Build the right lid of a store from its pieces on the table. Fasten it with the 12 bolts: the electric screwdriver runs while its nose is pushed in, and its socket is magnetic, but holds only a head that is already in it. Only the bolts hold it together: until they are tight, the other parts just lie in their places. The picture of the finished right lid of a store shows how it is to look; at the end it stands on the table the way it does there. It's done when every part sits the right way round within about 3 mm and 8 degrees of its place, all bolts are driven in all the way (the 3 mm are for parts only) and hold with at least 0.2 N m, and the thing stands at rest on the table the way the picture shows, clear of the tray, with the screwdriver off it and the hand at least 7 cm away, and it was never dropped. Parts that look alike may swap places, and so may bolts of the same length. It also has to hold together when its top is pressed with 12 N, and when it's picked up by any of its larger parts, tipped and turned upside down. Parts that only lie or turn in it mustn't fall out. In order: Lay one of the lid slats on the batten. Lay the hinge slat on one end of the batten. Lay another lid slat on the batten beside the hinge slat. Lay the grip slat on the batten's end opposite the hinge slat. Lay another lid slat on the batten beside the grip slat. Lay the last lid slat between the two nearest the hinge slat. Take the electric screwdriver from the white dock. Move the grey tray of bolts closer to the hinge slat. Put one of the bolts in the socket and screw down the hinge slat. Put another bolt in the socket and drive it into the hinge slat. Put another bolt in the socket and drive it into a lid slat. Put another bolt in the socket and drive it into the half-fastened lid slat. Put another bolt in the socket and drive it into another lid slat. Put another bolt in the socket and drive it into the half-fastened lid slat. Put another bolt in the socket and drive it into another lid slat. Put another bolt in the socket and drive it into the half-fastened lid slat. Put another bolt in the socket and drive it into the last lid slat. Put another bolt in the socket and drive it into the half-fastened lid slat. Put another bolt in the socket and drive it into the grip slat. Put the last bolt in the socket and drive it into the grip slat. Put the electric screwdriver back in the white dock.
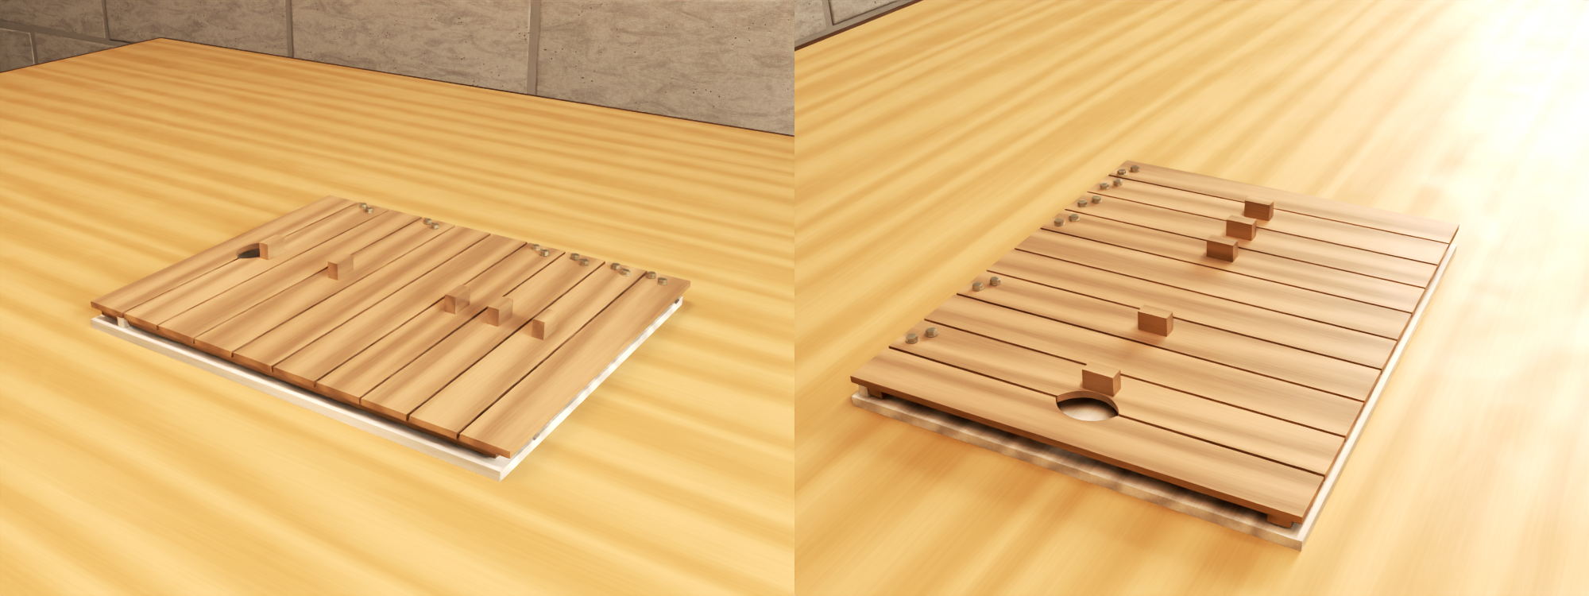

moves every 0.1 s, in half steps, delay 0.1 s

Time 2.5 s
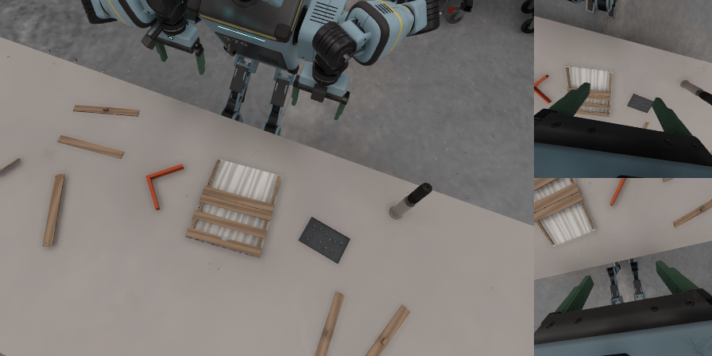C564 R451678425500600500407500537110e393658461 L544676387500600500593500463110e605634432

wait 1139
L503500499
L509500499500498500500
L516500497497496501500
L525502496497494501500e517504513
L534504494497492501500
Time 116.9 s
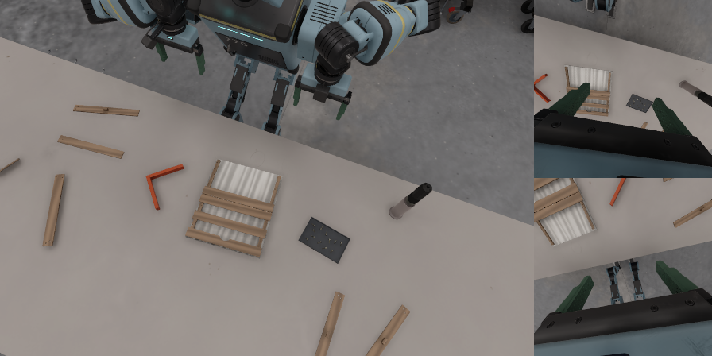C564 R451678425500600500407500537110e393658461 L546676387500600500594500465110e607635433

L541504494497490501500e525510518
L547508494497490501500
L551510495497490503500e533516525
L555514495497488503500
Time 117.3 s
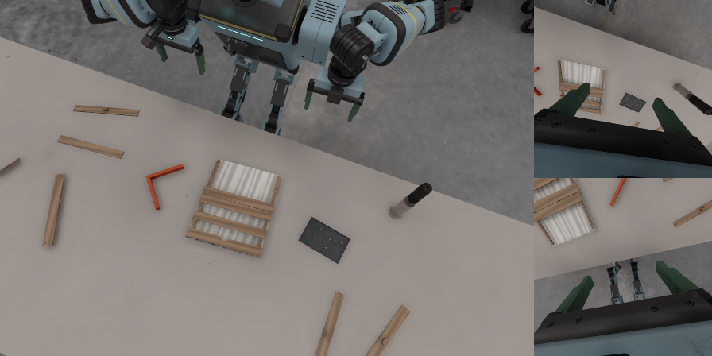C564 R451678425500600500407500537110e393658461 L555677385499600498596501471110e612637437

L558516498497486503500e539526527
L560524499497488503500e541530528
L558530500498488506500e541536528
L555536501500490506500e540544524
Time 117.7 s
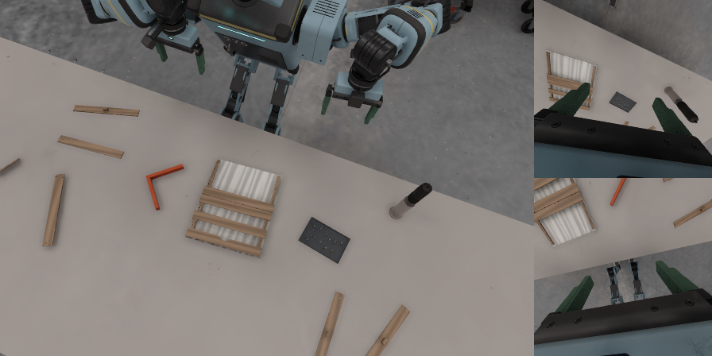C564 R451678425500600500407500537110e393658461 L567681385496600495598503480110e621643443

L549542501500490506500e539550521
L542546503501492509500e537554516
L533552504501496509500
L523556502501498509500e528562506
